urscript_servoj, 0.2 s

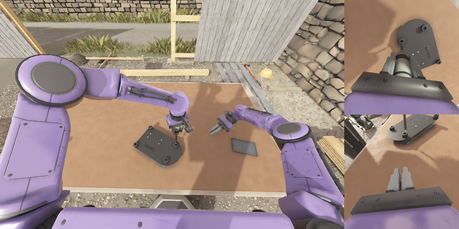R joints 83 34 45 46 29 -105 80, 521 -242 81, -36 77 -53, 90 43 0, 10. L joints 125 2 48 95 -32 -64 103, 456 -14 200, 0 0 -100, -34 94 0, 34. Torso joints 777. Base. Camera 127 2 728, 64 1 -77, 2 -100 0
servoj([1.4495, 0.5909, 0.7917, 0.8012, 0.4987, -1.8239, 1.3980]) # right
rq_move(228) # right
servoj([2.1872, 0.0416, 0.8450, 1.6594, -0.5665, -1.1256, 1.8059]) # left
rq_move(162) # left
set_torso([0.777])
set_base([0.000, 0.000, 0.0000])

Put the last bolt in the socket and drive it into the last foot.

servoj([1.4509, 0.5923, 0.7910, 0.8043, 0.4973, -1.8217, 1.3969]) # right
servoj([2.1911, 0.0397, 0.8470, 1.6639, -0.5652, -1.1240, 1.8099]) # left
rq_move(228) # left
set_base([0.000, 0.000, -0.0002])
